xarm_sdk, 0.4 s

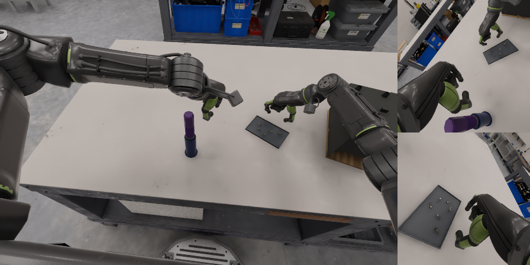R 631 -253 37, 0 -1 -100, 55 83 -1, 37, tips 15 12 113, 15 82 113, 6 44 74, -10 40 66, -21 39 59. L 492 5 183, 3 -2 -100, -91 41 -3, 14, tips 17 -27 106, 17 -68 108, 6 -44 74, -10 -40 66, -22 -39 59. Base. Head 6 53. Camera 98 7 599, 60 7 -80, 11 -99 0
right.set_servo_cartesian([630.7, -253.5, 37.3, -179.7, 0.3, 146.3])
right.set_gripper_position(324)
right.move_thumb(15.4, 11.6, 112.5)
right.move_index(15.3, 82.2, 113.5)
right.move_middle(6.4, 44.0, 74.4)
right.move_ring(-10.0, 40.3, 66.0)
right.move_little(-21.5, 38.9, 59.2)
left.set_servo_cartesian([492.4, 4.8, 183.3, -178.1, -0.1, -114.5])
left.set_gripper_position(125)
left.move_thumb(17.3, -26.5, 106.4)
left.move_index(17.2, -67.6, 107.7)
left.move_middle(6.0, -43.7, 73.6)
left.move_ring(-9.8, -40.1, 66.0)
left.move_little(-21.5, -39.5, 59.0)
base.move(0.0, 0.0, 0.0)
head.move(6.1, 52.8)

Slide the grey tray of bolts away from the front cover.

right.set_servo_cartesian([631.7, -253.9, 34.3, -179.6, 0.3, 146.2])
right.move_thumb(15.4, 11.5, 112.5)
right.move_index(14.5, 82.3, 113.8)
right.move_middle(6.4, 44.0, 73.7)
right.move_ring(-10.1, 40.4, 66.2)
right.move_little(-21.3, 38.9, 59.3)
left.set_servo_cartesian([492.7, 4.9, 183.1, -178.1, -0.1, -114.5])
left.set_gripper_position(126)
left.move_thumb(17.3, -26.3, 105.9)
left.move_index(17.1, -67.3, 107.7)
left.move_middle(5.7, -43.9, 73.7)
left.move_ring(-9.9, -40.1, 65.6)
left.move_little(-21.4, -39.1, 58.2)
